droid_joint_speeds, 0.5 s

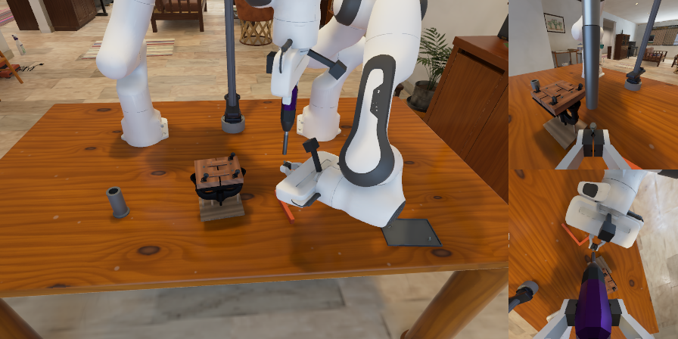R joints -95 -25 133 85 19 78 -30, 506 129 385, 0 0 -100, 92 -40 0, 32. L joints -5 40 12 103 49 105 33, 513 139 182, -71 -70 -8, -71 71 0, 2. Camera 1118 3 669, -78 6 -63, 7 100 1

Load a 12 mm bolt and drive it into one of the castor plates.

[0.00, 0.00, 0.00, 0.00, 0.00, 0.00, 0.00, 0.71, 0.00, -0.01, 0.00, 0.02, 0.01, -0.01, 0.00, 0.93]
